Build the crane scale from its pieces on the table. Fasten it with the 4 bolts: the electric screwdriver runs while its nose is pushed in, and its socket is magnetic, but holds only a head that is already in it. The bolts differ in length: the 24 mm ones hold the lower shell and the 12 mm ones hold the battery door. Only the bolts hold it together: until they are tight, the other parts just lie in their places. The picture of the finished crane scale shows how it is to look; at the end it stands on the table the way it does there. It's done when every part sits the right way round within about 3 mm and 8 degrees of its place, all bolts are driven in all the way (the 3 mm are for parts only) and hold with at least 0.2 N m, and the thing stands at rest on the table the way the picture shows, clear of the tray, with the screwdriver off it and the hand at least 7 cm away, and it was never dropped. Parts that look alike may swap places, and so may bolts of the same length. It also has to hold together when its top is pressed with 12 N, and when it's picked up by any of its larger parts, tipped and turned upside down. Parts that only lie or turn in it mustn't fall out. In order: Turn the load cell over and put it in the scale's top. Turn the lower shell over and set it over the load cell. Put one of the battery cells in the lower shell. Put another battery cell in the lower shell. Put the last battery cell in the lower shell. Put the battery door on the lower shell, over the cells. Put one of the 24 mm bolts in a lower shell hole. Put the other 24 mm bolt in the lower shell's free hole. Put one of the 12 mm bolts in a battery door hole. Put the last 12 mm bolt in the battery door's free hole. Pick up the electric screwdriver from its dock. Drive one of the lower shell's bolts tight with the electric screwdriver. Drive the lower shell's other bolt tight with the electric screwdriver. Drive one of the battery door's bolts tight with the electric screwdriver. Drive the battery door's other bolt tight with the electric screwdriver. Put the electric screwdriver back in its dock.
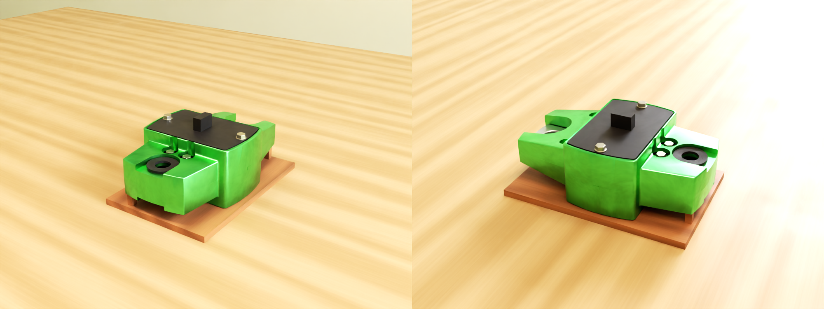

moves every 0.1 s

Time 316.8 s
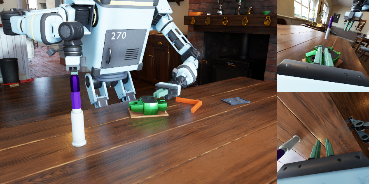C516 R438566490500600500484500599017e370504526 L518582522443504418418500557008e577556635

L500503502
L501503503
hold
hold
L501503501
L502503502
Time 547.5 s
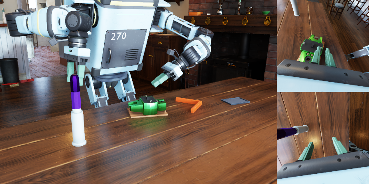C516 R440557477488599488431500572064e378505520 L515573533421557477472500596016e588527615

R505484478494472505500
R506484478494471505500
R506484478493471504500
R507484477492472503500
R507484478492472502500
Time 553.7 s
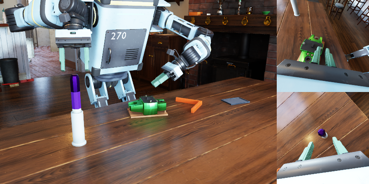C516 R447541455507591459401500484064e379501519 L515573533421557477472500596016e587527615

R500500496505499501500
R501501491510498502500
R502502487516498503500
R503503485520497504500
R503504486521497504500
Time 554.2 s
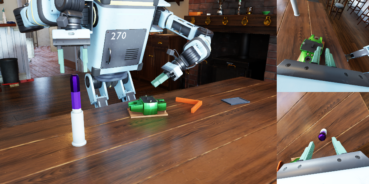C516 R448542449504599484402500480060e391501514 L515573533421557477472500596016e587527615

R503508489518497504500
R502513492513498503500
R501520495506499502500
R500524498502500501500
R499526499
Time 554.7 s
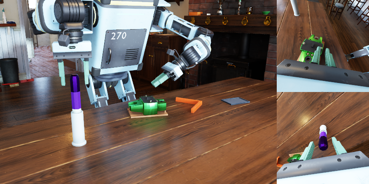C516 R448551446500600501403501477060e405502509 L515573533421557477472500596016e587527615

R500526500
R500527500
R499522500
R499511500
hold
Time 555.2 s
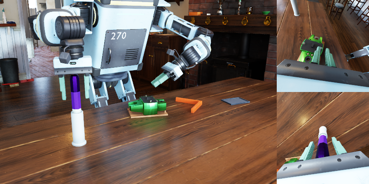C516 R448562446500600501403500477060e405507510 L515573533421557477472500596016e587527615

hold
R500500500
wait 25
R500500500500500500460 L501500501
R500500500500500500460 L508500505
R500499500500500500460 L517500511e512496512
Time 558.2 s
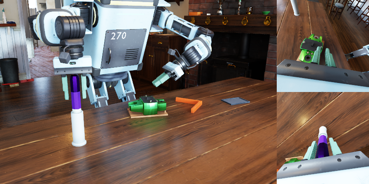C516 R448562446500600501403500477036e405507510 L517573535421556477472500596016e588527616

R501491500500500500460 L528501520
R501482500500500500472 L536501526
R501469500 L539499528
R500462501 L538500529
R500458499 L538500528e515494532
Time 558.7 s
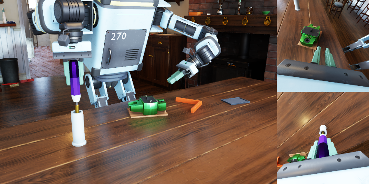C516 R448548446500600501403501477028e405503509 L537573549421557477472500596016e598525633

R499457499 L539499527
R499457500 L539499527
R501460502 L538500529
R508471509 L539500528
R516483518 L538500527
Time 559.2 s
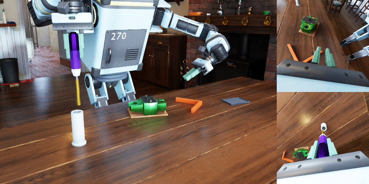C516 R451529449500600501403500477028e407494508 L558573564421557477472500596016e604522650

R525495528 L533500523e505492520
R531503535 L526501518
R534507538e498505500 L517500512
R534507538 L510500507
R534506538e504498499 L504500503
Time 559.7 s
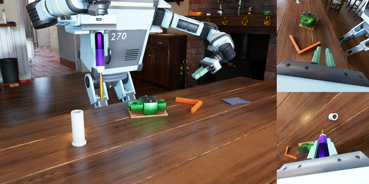C516 R468531468500600501403500477028e406497509 L569573571421556477472500596016e606520658

R533506538
R533506539
R535506539 L500500500
R535506538
R535506538e522501498
